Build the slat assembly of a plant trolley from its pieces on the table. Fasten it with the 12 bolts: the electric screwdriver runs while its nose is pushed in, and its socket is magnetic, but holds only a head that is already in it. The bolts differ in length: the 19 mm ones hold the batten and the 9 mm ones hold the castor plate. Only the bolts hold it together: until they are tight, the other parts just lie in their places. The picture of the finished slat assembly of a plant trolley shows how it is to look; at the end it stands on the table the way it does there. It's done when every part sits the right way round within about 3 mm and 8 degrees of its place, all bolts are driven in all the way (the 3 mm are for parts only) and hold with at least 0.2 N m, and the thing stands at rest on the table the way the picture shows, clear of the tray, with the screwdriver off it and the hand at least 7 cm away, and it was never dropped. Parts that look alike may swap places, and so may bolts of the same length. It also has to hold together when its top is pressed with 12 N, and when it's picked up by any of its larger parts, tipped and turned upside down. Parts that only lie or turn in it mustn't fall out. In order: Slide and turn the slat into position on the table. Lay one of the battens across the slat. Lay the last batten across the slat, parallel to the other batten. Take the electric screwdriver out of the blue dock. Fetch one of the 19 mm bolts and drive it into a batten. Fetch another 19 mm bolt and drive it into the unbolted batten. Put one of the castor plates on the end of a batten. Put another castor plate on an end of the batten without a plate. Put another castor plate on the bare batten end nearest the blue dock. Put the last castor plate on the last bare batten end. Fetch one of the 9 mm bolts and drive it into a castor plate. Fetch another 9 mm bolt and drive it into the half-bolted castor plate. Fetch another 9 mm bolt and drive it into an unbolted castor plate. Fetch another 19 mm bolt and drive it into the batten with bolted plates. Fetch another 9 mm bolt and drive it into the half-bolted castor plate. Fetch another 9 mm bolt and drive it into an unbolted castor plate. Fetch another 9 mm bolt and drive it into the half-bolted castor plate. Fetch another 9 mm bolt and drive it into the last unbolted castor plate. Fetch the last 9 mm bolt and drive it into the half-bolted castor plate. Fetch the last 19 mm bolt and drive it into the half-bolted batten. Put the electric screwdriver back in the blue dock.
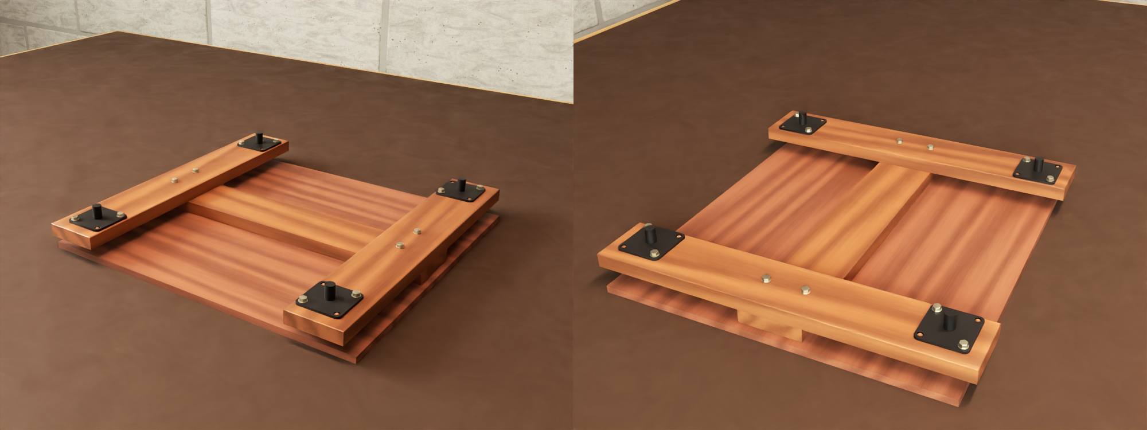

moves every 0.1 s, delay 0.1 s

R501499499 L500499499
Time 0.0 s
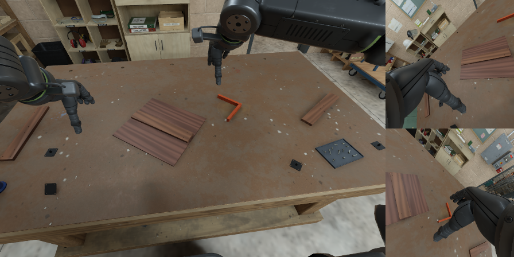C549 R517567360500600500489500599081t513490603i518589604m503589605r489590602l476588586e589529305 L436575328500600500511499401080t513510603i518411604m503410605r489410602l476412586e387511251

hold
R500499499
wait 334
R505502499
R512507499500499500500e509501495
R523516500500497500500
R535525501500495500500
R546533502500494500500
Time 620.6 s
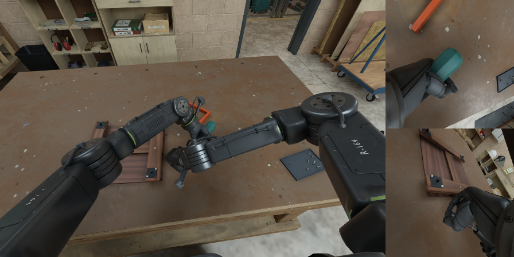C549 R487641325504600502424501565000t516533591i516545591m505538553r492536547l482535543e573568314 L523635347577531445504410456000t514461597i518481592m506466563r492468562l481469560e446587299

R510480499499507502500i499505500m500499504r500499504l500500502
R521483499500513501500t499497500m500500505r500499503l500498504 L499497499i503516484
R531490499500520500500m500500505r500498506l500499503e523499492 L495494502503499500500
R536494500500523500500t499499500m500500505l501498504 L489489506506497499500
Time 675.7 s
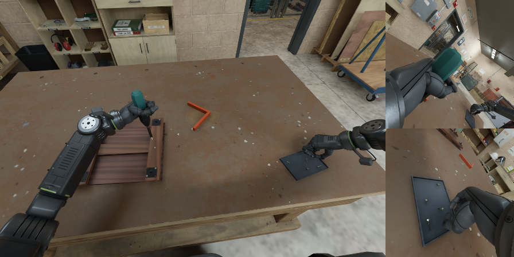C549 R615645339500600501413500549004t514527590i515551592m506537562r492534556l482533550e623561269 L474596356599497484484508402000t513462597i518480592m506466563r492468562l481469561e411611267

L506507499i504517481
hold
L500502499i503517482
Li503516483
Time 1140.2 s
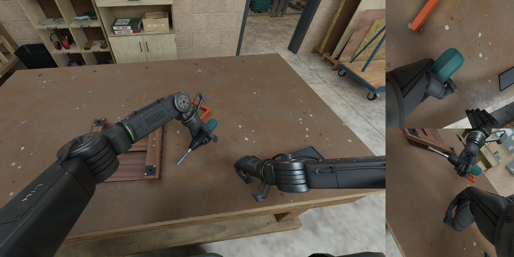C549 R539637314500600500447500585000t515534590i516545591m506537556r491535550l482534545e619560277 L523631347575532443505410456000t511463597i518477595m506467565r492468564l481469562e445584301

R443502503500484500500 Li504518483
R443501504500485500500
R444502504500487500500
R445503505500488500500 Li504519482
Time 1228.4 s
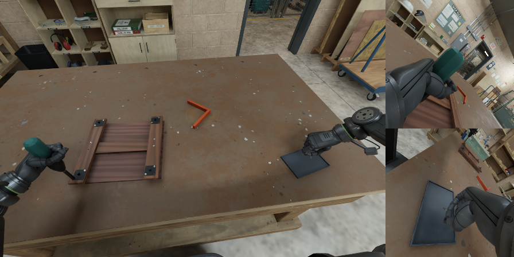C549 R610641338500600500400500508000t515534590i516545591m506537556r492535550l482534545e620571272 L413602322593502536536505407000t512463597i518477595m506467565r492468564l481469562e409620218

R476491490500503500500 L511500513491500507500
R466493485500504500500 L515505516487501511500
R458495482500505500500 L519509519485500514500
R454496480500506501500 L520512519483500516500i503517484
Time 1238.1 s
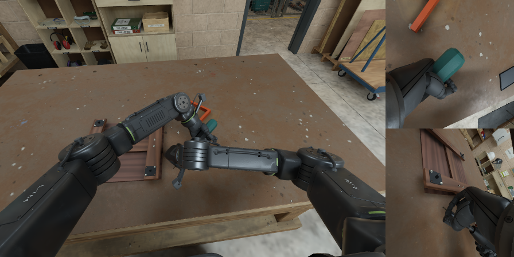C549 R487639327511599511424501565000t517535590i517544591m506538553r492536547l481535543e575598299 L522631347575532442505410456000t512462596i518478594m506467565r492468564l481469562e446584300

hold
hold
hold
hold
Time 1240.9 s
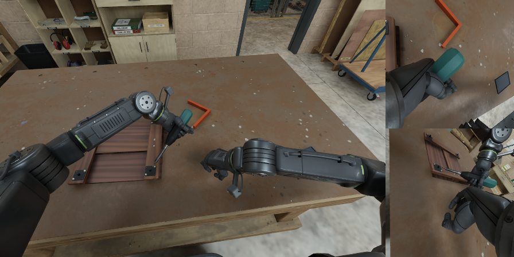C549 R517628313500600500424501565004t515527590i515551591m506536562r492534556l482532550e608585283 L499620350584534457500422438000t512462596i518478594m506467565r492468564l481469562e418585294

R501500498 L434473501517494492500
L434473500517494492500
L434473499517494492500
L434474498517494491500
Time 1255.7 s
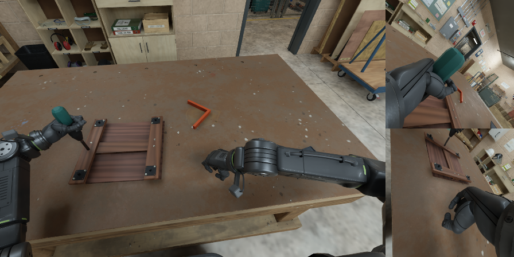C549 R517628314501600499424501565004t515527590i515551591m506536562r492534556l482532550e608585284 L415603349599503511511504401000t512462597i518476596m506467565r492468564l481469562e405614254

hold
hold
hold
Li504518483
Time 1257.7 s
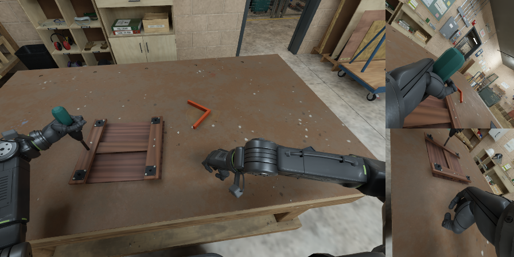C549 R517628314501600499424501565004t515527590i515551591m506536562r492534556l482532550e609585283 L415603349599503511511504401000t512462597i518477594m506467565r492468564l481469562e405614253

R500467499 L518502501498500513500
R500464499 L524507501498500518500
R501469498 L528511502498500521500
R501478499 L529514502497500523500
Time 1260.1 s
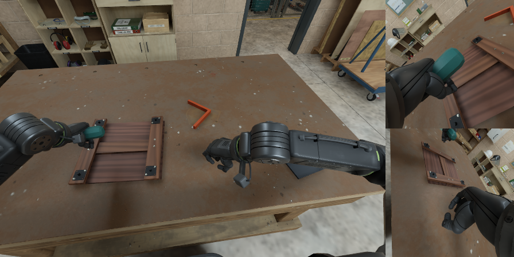C549 R518614313501600499424501565004t515527590i515551591m506536562r492534556l482532550e609579286 L420616335508600500508499400000t512462597i518477594m506467565r492468564l481469562e379585247

L494501495499500506500
hold
hold
hold
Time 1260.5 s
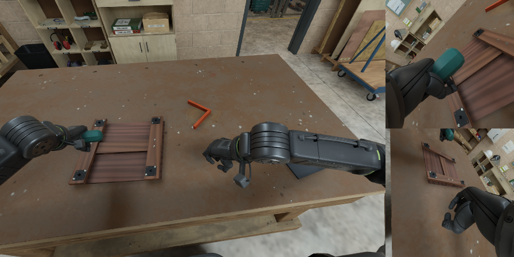C549 R518614313501600499424501565004t515527590i515551591m506536562r492534556l482532550e609578286 L417618333501600499508499400000t512462597i518477594m506467565r492468564l481469562e378583246

hold
hold
hold
hold
hold
hold
hold
hold
hold
hold
Li503517485
hold
hold
Li504519482
hold
hold
hold
hold
hold
Li504518483
hold
hold
hold
hold
hold
hold
hold
Li503517484
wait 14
Li503517485
hold
hold
Li504519482
hold
hold
hold
hold
hold
hold
hold
Li503518483
hold
hold
Li504518483
hold
hold
hold
hold
hold
hold
hold
hold
Li503517484
hold
hold
B500505500
B500516500
B499531500
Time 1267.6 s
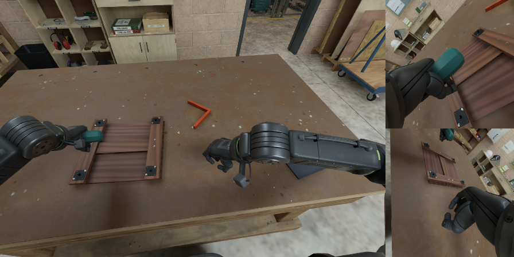C549 R517614313501600499424501565004t515527590i515551591m506536562r492534556l482532550e609578286 L417618333501600499508499400000t512462597i518477594m506467565r492468564l481469562e377583246

B499544500
B499553500
B498556500
B498554499
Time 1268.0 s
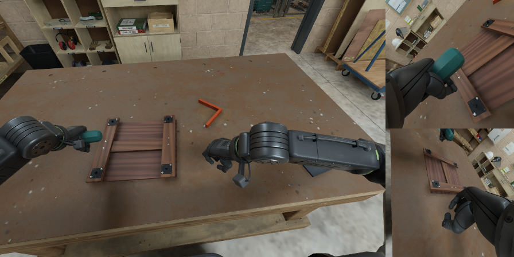C549 R517614313501600499424501565004t515527590i515551591m506536562r492534556l482532550e609579287 L417618333501600499508499400000t512462597i518477594m506467565r492468564l481469562e378583246

L503497499 B499546499
B500533500
B500517500
hold
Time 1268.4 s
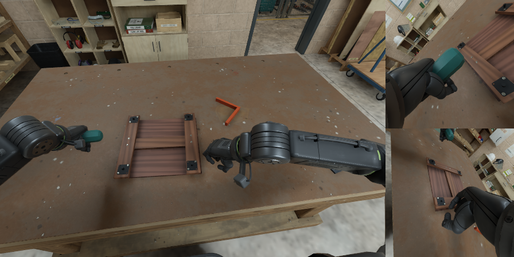C549 R518614313501600499424502565004t515527590i515551591m506536562r492534556l482532550e611578287 L418618333502600499508499400000t512462597i518477594m506467565r492468564l481469562e380583247

hold
Li503517485
hold
hold
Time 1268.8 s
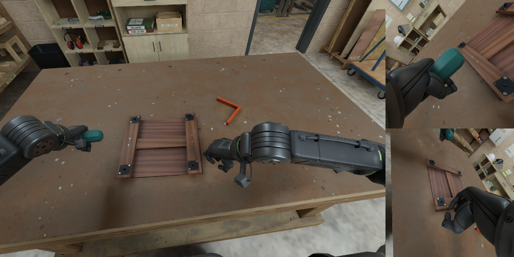C549 R517614313501600499424501565004t515527590i515551591m506536562r492534556l482532550e609578286 L417618333501600499508499400000t512462597i518477594m506467565r492468564l481469562e377583246

Li504519482
hold
hold
hold
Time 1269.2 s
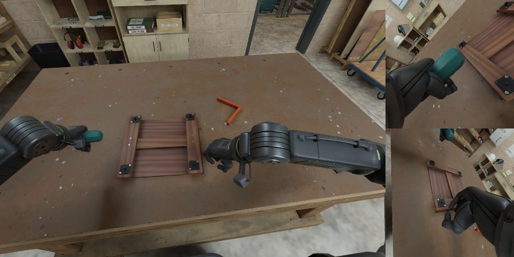C549 R518614313501600499424501565004t515527590i515551591m506536562r492534556l482532550e610578286 L417618333501600499508499400000t512462597i518476595m506467565r492468564l481469562e378583246

hold
hold
Li504518483
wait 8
Li503517484
R503499500499500501500 L498495498501499499500
R507497501497500503500 L495490498503498496500
R514495504493500505500 L488483496505496492500
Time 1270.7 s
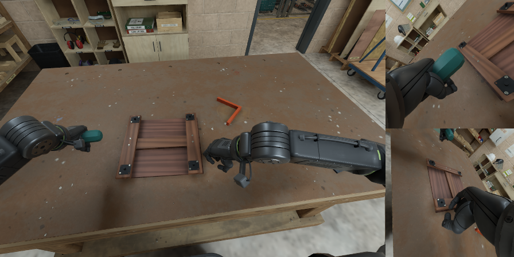C549 R518614313501600499424501565004t515527590i515551591m506536562r492534556l482532550e610578286 L417618333502600499508499400000t512462597i518477594m506467565r492468564l481469562e378583246

R520493506490500508500 L482477495508494488500
R530489510491500508500 L476472492510492485500
R539484513495500505500 L472468490512490483500
R540482513501500500500 L469465489512490482500
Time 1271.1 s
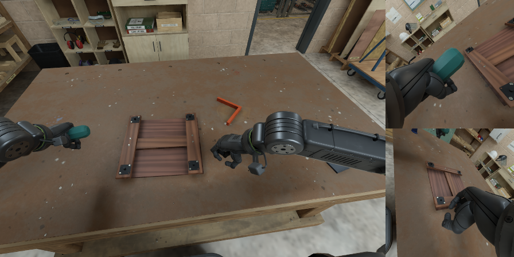C549 R524612315493599489424502565004t515527590i515551591m506536562r492534556l482532550e615574281 L412611332515599508515506401000t512462597i518477594m506467565r492468564l481469562e374576239

R535483510507500495500 L468464488512490481500
R526488506509500493500 L467465488512491481500
R519492503508500493500 L465466487513490481500
R512495502506500495500 L462468485513490480500
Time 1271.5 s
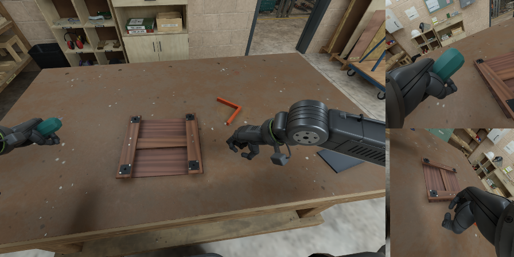C549 R535607319497600495424501565004t515527590i515551591m506536562r492534556l482532550e621566273 L402601330533591523528514405000t512462597i518477594m506467565r492468564l481469562e371550228

L459469483513489480500
L456471482513489481500
L455472482513489481500
R501500499 L453475481512489481500i503517485
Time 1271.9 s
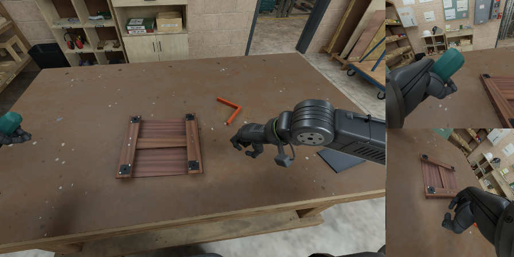C549 R537607319501600499424501565004t515527590i515551591m506536562r492534556l482532550e622565272 L390592326549578540542519411000t512462597i518477594m506467565r492468564l481469562e376527223

L453477479512490481500
L452479477512490481500
L451482475512490481500i504519482
L450485473513490481500e498505496
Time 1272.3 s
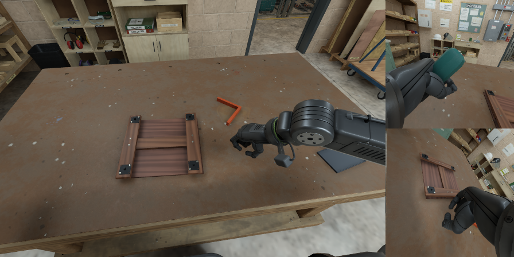C549 R537607319501600499424501565004t515527590i515551591m506536562r492534556l482532550e622565272 L375584320558560555556519420000t511462597i518476596m506467565r492468564l481469562e380516224

L449489472513490481500
L448493471513490481500
L447495470512490481500
L446497469512490481500
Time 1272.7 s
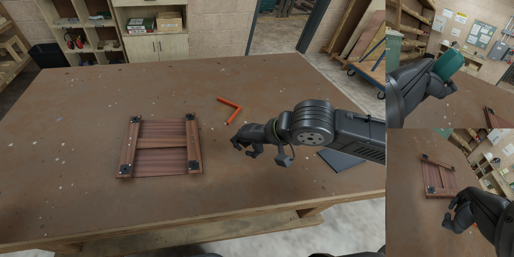C549 R537607319501600499424501565004t515527590i515551591m506536562r492534556l482532550e622565272 L358580313562538569569516429000t512462597i518477595m506467565r492468564l481469562e379518222

L446500468512490481500i504518483
L448503468512490482500
L451504468511491483500
L459505472510492485500
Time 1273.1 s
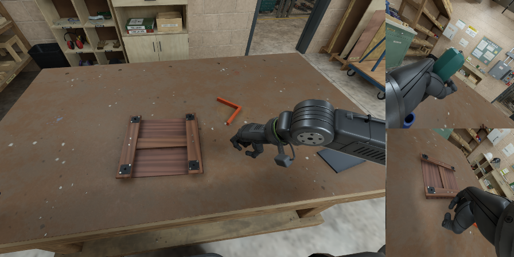C549 R537607319501600499424501565004t515527590i515551591m506536562r492534556l482532550e622565272 L340579303560515579578510438000t512462597i518477595m506467565r492468564l481469562e376526221

L469504478507493489500
L481503486505495493500
L491501493
hold
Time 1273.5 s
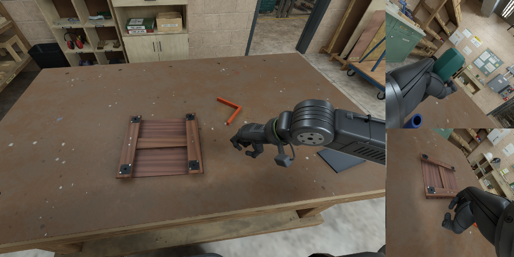C549 R537607320501600499424501565004t515527590i515551591m506536562r492534556l482532550e622565272 L330580297556502583583504444000t512462597i518477595m506467565r492468564l481469562e374533221

L500499499
Li503517484
L501499499499500500500
hold
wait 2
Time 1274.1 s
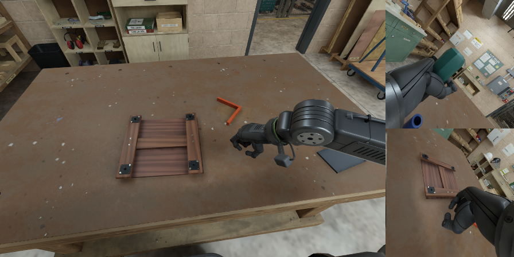C549 R537607320501600499424501565004t515527590i515551591m506536562r492534556l482532550e622565272 L329581297555500583583503445000t512462597i518477594m506467565r492468564l481469562e374534221

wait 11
Li503517485
hold
hold
Li504519482
L506499506
L511500514
L518501528499500501500
L524502540
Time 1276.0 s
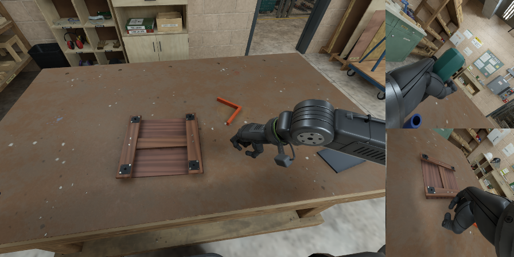C549 R537607320501600499424501565004t515527590i515551591m506536562r492534556l482532550e622565272 L331581298555501583583503445000t511462597i518477595m506467565r492468564l481469562e374534221

L526503544
L526505541i504518483
L521508530
L514510519
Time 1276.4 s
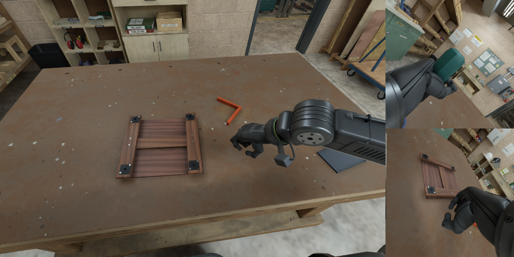C549 R537607319501600499424501565004t515527590i515551591m506536562r492534556l482532550e622565272 L338583311555501583583503445000t512462597i518477595m506467565r492468564l481469562e373537222

L509512509
L505513503
L503513500
L502512499
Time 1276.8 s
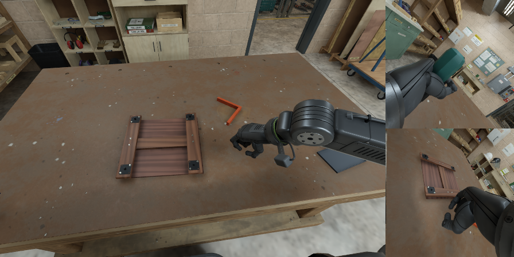C549 R537607319501600499424501565004t515527590i515551591m506536562r492534556l482532550e622565272 L341587316555501583583503445000t512462597i518477595m506467565r492468564l481469562e372541223

L501509499
hold
Li503517484
hold
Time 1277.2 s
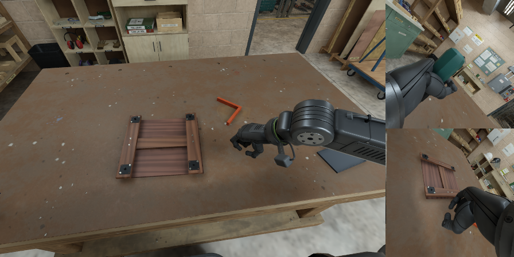C549 R537607319501600499424501565004t515527590i515551591m506536562r492534556l482532550e622565272 L341591316555501583583503445000t512462597i518477594m506467565r492468564l481469562e372544223

hold
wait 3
L501504499
L501512499
L501521499
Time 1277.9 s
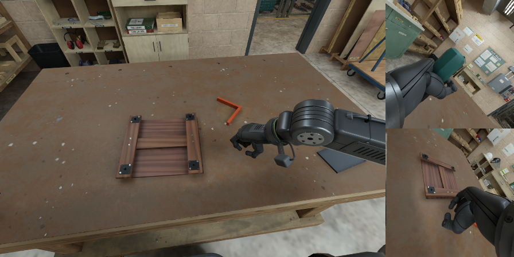C549 R537607319501600499424501565004t515527590i515551591m506536562r492534556l482532550e622565272 L341592316555501583583503445000t512462597i518477594m506467565r492468564l481469562e371544223

L502527500
L502528500
L502526500
L502519499
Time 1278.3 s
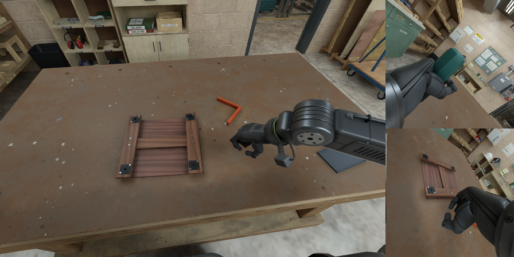C549 R537607319501600499424501565004t515527590i515551591m506536562r492534556l482532550e622565272 L341600316555501583583503445000t512462597i518477594m506467565r492468564l481469562e371551225

hold
hold
hold
Li503517485
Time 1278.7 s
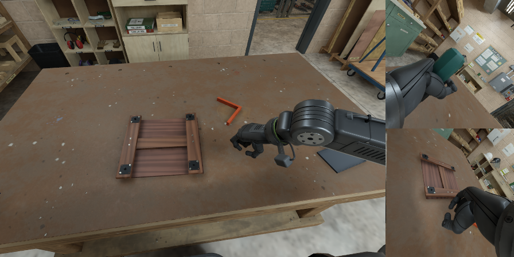C549 R537607319501600499424501565004t515527590i515551591m506536562r492534556l482532550e622565272 L341604316555501583583503445000t512462597i518478594m506467565r492468564l481469562e371555226

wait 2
L501499499i504519482
L501501499
L501503499
L501504499
L501505500
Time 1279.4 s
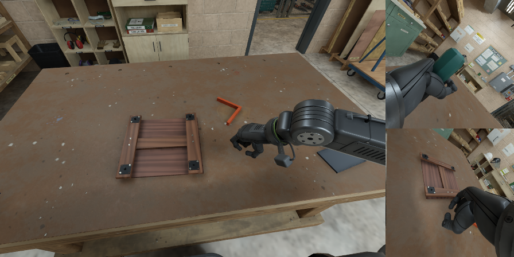C549 R537607319501600499424501565004t515527590i515551591m506536562r492534556l482532550e622565272 L341605316555501583583503445000t512462597i518477595m506467565r492468564l481469562e371556226

L502505500
L502504499i504518483
L502502499
hold
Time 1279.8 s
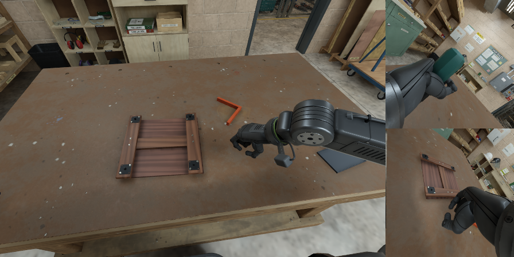C549 R537607319501600499424501565004t515527590i515551591m506536562r492534556l482532550e622565272 L341607316555501583583504445000t512462597i518477595m506467565r492468564l481469562e371558226

L502500500
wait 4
Li503518484
hold
hold
L502499499501500499500t511487496r500498493l501499490
Lt511489498i501505497m500499500
